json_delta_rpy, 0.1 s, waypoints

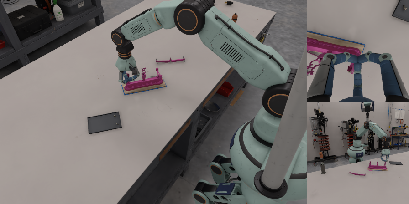R 611 47 83, 0 0 -100, 79 61 0, 0, tips 0 -8 131, 7 3 130, -7 4 130. Base. Camera -14 649 836, 42 -54 -73, -79 -61 -1

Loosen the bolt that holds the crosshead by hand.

{"arm": {"position": {"x": 0.6, "y": 0.0, "z": -0.5}, "rotation": {"roll": -0.1, "pitch": 0.3, "yaw": 25.1}, "thumb": {"thumb_x": 0.0, "thumb_y": 2.9, "thumb_z": -2.0}, "index": {"index_x": -5.0, "index_y": -1.7, "index_z": -3.0}, "middle": {"middle_x": 4.8, "middle_y": -2.5, "middle_z": -3.1}}}
